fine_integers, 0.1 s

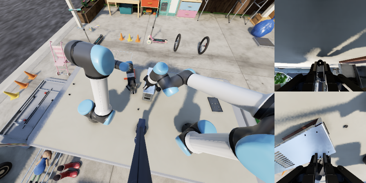R 317 8 196, 13 23 -97, -87 50 0, 14. L 338 132 33, -73 -28 -63, 35 -94 0, 15. Camera -95 12 846, 48 9 -87, 18 -98 0
31737,816,19575,-14512,25194,1934,1418,33834,13233,3300,26598,4878,-12683,1520

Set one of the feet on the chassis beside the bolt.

31737,828,19590,-14508,25188,1928,1417,33567,13173,3635,27611,5065,-10881,39
